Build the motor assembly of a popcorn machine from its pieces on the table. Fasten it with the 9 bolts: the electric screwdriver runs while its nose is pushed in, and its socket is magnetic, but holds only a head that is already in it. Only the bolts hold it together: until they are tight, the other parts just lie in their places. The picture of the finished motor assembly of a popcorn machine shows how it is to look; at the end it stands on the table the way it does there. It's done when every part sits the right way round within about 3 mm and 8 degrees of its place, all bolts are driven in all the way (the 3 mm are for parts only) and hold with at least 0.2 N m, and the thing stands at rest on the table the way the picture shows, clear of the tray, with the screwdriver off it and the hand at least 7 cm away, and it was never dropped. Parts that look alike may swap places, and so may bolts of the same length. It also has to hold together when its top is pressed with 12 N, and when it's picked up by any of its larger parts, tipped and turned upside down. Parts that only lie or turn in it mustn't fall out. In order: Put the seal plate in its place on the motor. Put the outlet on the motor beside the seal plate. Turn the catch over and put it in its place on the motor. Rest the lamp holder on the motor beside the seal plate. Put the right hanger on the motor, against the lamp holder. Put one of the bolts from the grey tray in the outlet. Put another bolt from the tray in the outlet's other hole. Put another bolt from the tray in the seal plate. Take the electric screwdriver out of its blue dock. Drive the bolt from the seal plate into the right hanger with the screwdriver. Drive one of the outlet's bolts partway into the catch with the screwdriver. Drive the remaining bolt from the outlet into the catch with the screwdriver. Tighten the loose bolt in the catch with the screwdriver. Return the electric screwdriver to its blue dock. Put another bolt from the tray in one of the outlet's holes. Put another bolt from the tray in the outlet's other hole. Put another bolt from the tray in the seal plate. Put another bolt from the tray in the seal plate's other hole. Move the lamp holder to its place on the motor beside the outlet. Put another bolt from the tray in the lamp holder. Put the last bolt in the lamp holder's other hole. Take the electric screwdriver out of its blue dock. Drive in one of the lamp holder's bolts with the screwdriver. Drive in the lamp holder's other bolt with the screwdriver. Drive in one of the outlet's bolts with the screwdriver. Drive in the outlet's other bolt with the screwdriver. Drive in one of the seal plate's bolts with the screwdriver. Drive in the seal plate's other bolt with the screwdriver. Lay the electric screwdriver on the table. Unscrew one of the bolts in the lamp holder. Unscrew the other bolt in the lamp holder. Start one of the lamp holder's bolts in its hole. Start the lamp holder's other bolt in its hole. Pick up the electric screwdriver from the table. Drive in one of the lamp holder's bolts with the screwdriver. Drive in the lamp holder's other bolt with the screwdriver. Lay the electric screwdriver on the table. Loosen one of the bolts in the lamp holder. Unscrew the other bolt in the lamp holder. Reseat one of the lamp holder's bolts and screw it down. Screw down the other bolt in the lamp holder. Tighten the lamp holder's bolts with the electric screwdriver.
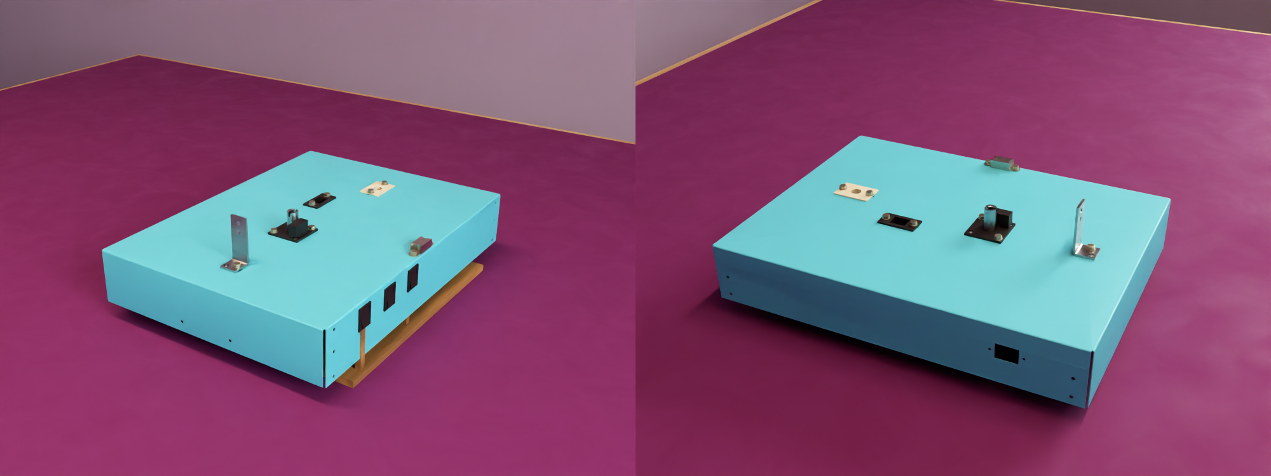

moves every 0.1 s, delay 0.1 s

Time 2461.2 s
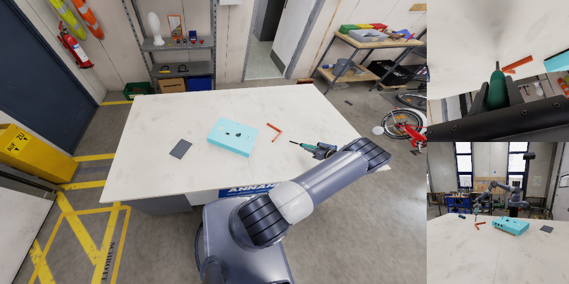C553 R646692377470557577407499464031e611599304 E494554

hold
R499499500499500499500
hold
hold
hold
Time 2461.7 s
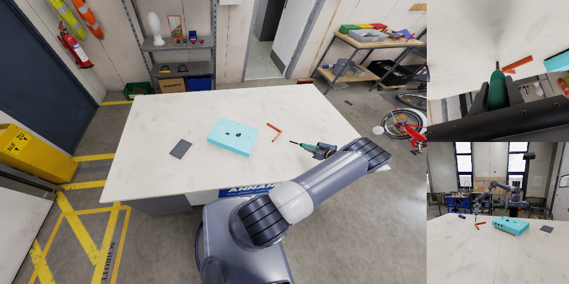C553 R646692377470557577407499464031e611598304 E494554

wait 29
R500496499
R500486500
R499472501
R498461501500499500500
R493455502500497499500
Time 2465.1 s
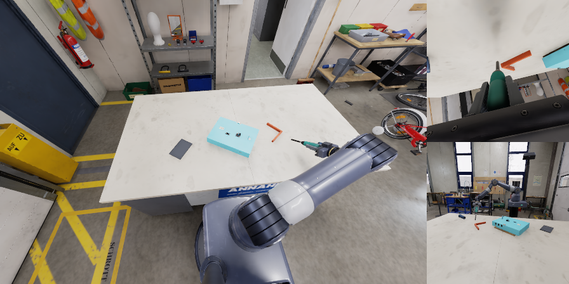C554 R646682377470558576407499464031e608590304 E494554

R482454505499493496500
R471457508499490494500
R465464509499489493500
R461469510498487493500
R456472512498485492500
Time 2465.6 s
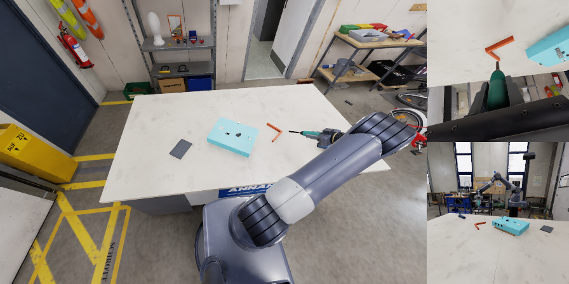C553 R633662381465563570414507450031e600573305 E494554

R453475513498484491500
R451479514497483490500
R451483515497483490500
R450486514497482490500
R451489511497482490500
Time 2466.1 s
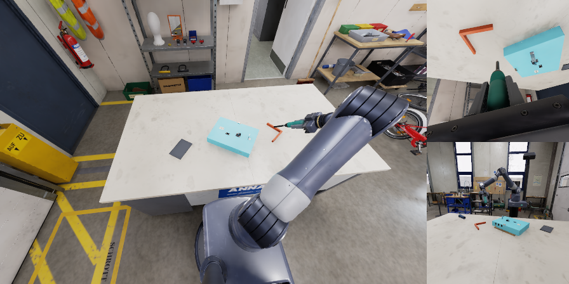C554 R604651389458575551439518423031e580557311 E494554

R454491511497482490500
R455492512497481489500
R455493514497481489500
R453494515497481489500
R452496515497482490500
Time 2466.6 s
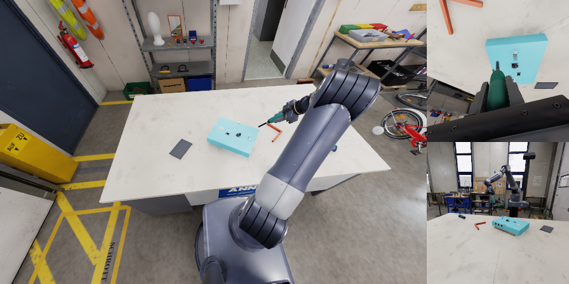C554 R579648397460587530475522406031e565552317 E494554

R453497514498482490500
R454499514498482490500
R454500515497482490500
R455502516497482490500
R454502517498482490500
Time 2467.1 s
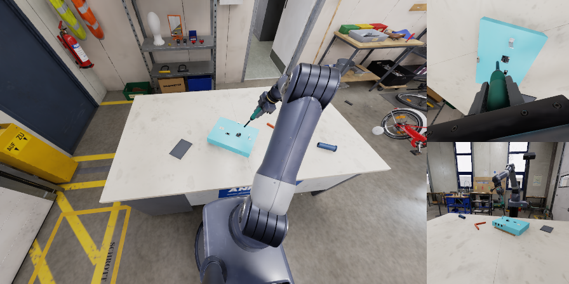C554 R554647408470594514510518402031e551551327 E494554

R454502516498483490500
R454502516497484490500
R454501516497485491500
R455501516498486492500
R457502514498487493500
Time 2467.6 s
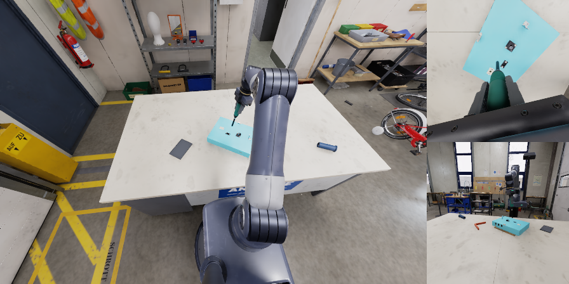C554 R529648418486599502542507410031e535557337 E494554

R463503511499489494500
R470504509499491495500
R478506506499493496500
R489511502
R498511500
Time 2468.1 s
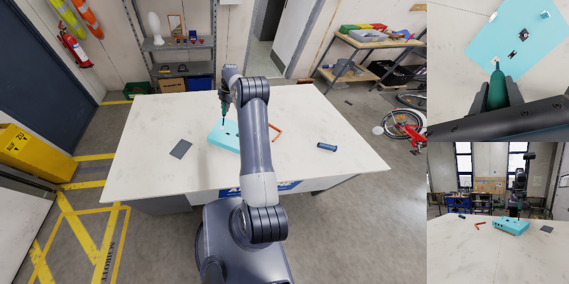C554 R515650421496600497558500419031e527565342 E494554

R501506499
hold
hold
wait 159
R500500501
R499502502
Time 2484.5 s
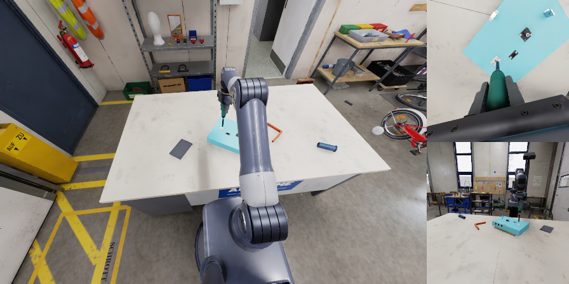C554 R512655423496600497558500418031e522568344 E494554

R498503502
R499503500
R500504500
R500504500
R499504500
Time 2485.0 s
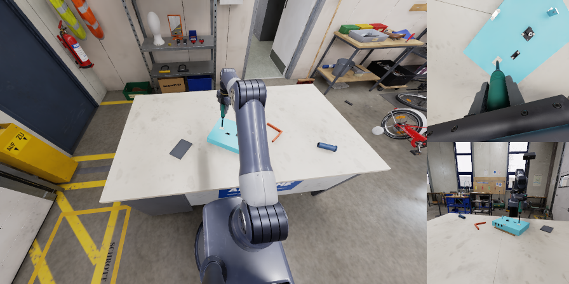C554 R511657424496600497558500418031e522571346 E494554

R499503500
hold
R501499499
hold
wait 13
R501500498
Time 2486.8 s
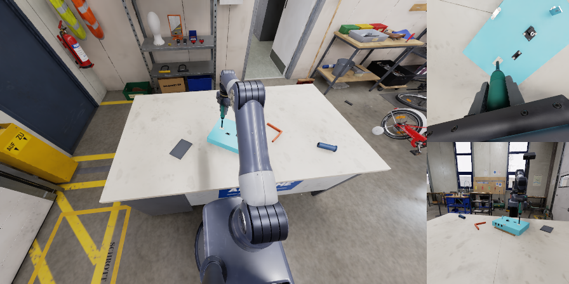C554 R511659425496600497558500418031e522572346 E494554

R501501498
R502501499
hold
hold
R500499499
R500500499
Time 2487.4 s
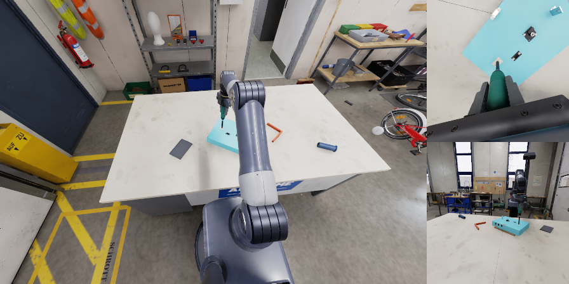C554 R515658423496600497558500418031e525570344 E494554

hold
R501500499
R501500499
R501500499
R500498499
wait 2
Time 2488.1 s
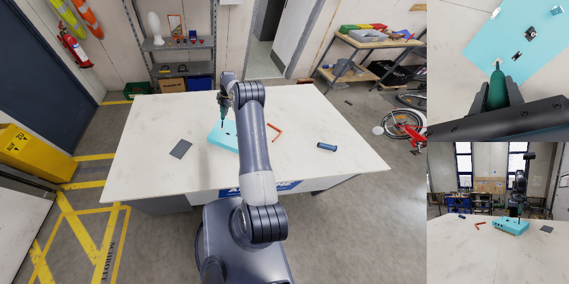C554 R511660425496600497558500418031e522572347 E494554

hold
hold
hold
R501499499
hold
hold
hold
hold
R500500499
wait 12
R501498499
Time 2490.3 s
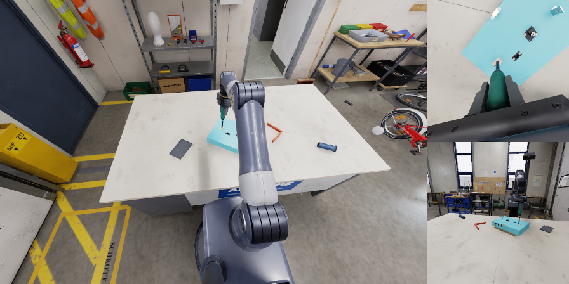C554 R511661425496600497558500418031e522572347 E494554

R501496499
R501494499
R501492499
R501491499
R502492499
R503493499
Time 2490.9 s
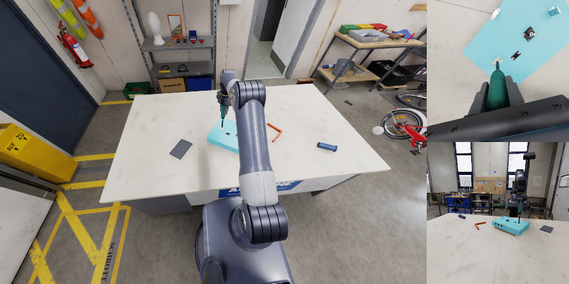C554 R511658425496600497558500418031e522571346 E494554

R504495497
R505497496
R506499496
R505501497
R504501497
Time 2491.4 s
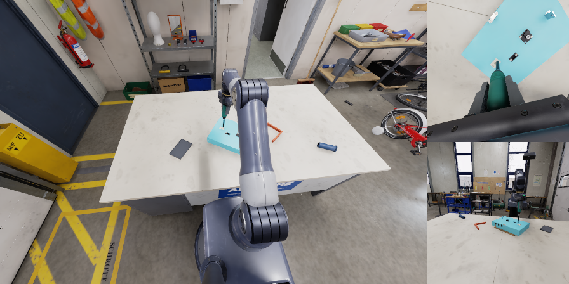C554 R514657423496600497558500418031e523569345 E494554

hold
hold
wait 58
R500500500
hold
R500500499
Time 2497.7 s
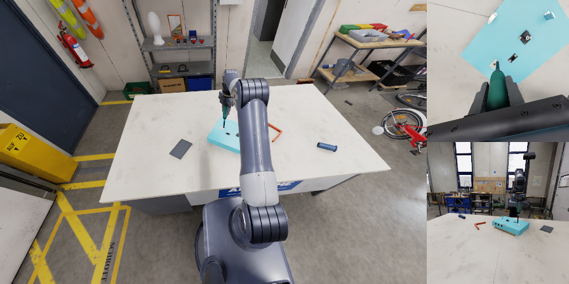C554 R514658423496600497558500418031e523569345 E494554

hold
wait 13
R500499499
R500500499
R501501499
hold
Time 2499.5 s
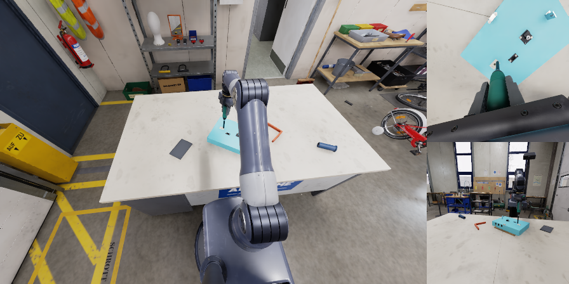C554 R514659423496600497558500418031e523570345 E494554

R501500499
hold
hold
hold
hold
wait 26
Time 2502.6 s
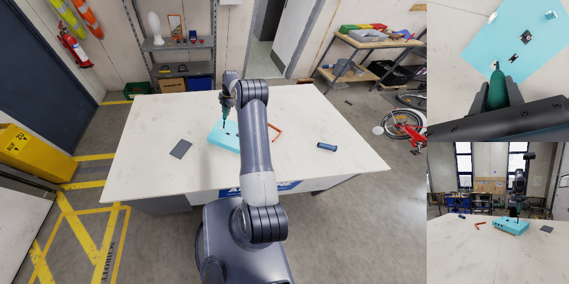C554 R514659423496600497558500418031e523570345 E494554

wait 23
R500501499
R500502499
R500503499
hold
R500503499
hold
R501503498
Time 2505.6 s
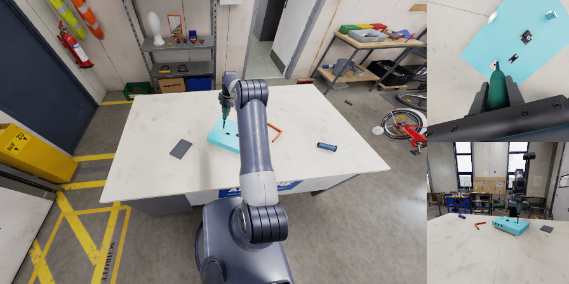C554 R514660423496600497558500418031e523570346 E494554

hold
R501502499
hold
hold
R500503499
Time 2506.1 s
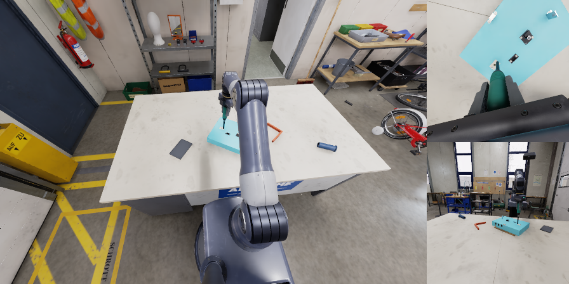C554 R514660423496600497558500418031e523570346 E494554

hold
hold
R501503499
hold
hold
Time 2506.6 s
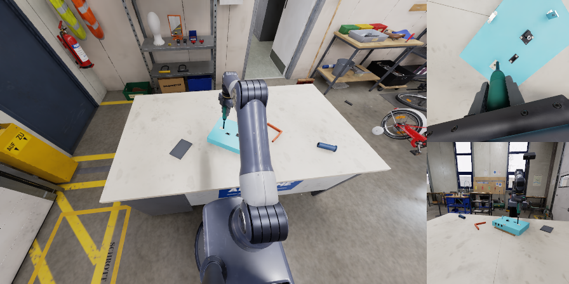C554 R514660423496600497558500418031e523571346 E494554

hold
hold
hold
hold
hold
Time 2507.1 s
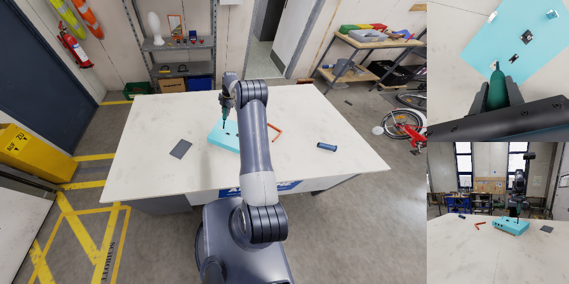C554 R514660423496600497558500418031e523571346 E494554

hold
hold
hold
hold
hold
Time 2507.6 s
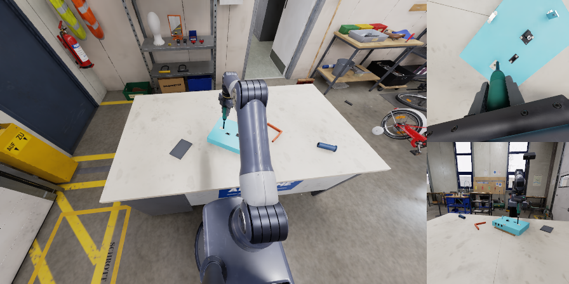C554 R514660423496600497558500418031e523571346 E494554

hold
hold
hold
hold
hold
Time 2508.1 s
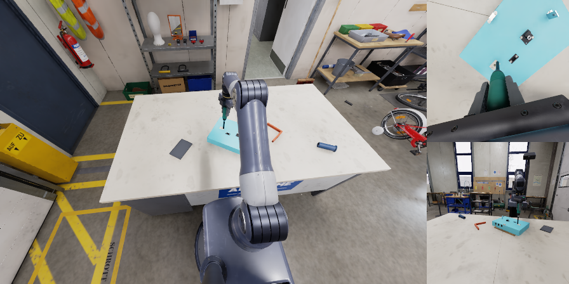C554 R514661423496600497558500418031e523571346 E494554

hold
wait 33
R501503499
hold
hold
hold
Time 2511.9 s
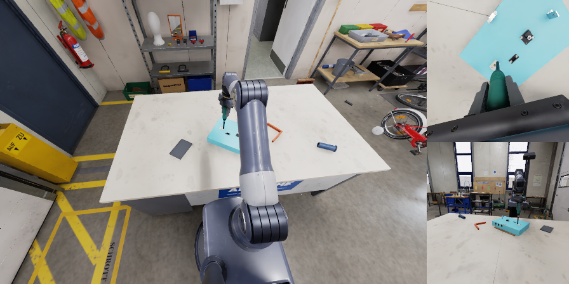C554 R514661423496600497558500418031e523571346 E494554

R500503499
hold
hold
R501503499
hold
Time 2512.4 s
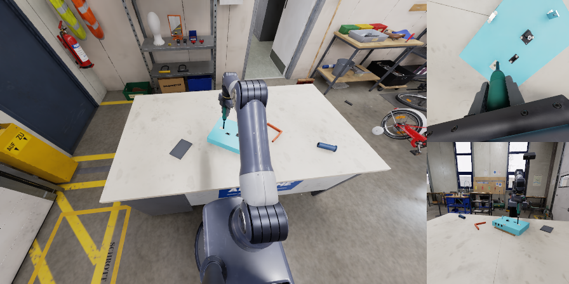C554 R514661423496600497558500419031e523571346 E494554

hold
R501503499
hold
hold
hold
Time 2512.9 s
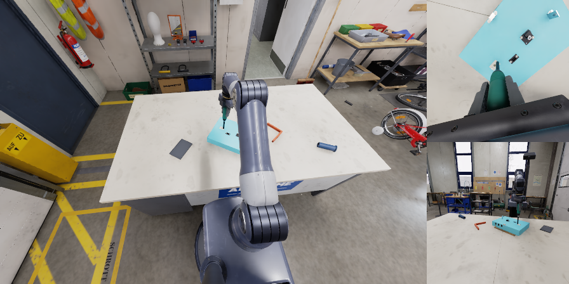C554 R514661423496600497558500418031e523571346 E494554

hold
R500503499
hold
hold
hold
hold
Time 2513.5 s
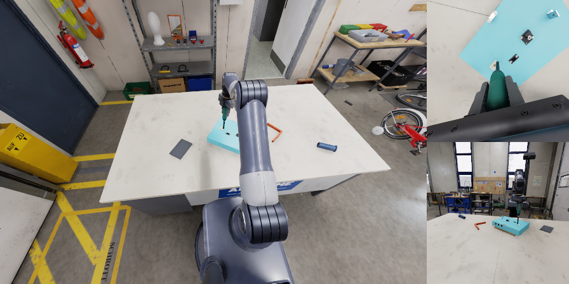C554 R514661423496600497558500418031e523571346 E494554

hold
R501504499
R501503499
hold
hold
hold
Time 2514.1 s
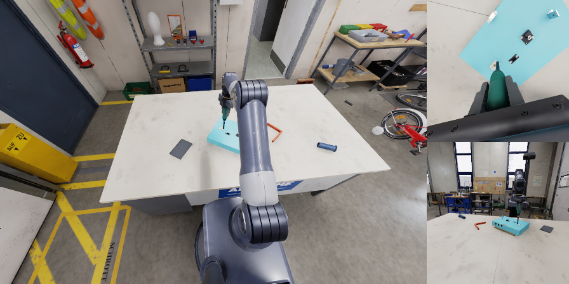C554 R514661423496600497558500418031e523571346 E494554

hold
hold
hold
hold
hold
hold
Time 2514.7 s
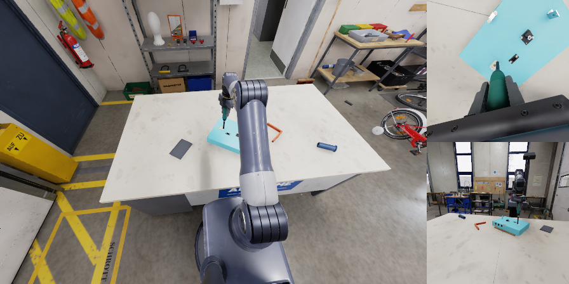C554 R514661423496600497558500418031e523571346 E494554

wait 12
R500502499
R500498499
R500493499
R501488500
R499482500
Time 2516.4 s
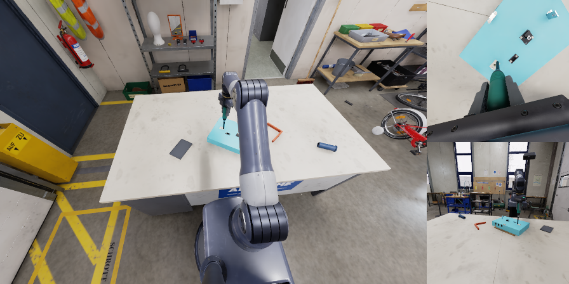C554 R514659423496600497558500418031e523570345 E494554

R495479498
R493485498
R496492499
R500497499
hold
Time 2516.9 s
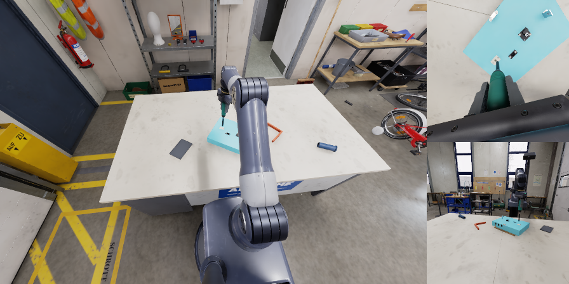C554 R512653423496600497558500418031e522568344 E494554

hold
R500499499
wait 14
R500495499
R500486499
R496483501
